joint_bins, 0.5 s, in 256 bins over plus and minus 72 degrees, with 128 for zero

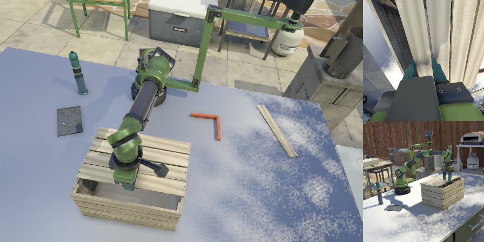R joints -22 52 -41 45 -8 117 45, 536 65 204, -8 0 -100, -100 0 8, 41. Camera 820 168 840, -64 1 -77, -13 98 12

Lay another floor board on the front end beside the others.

127 128 128 130 129 126 129 150
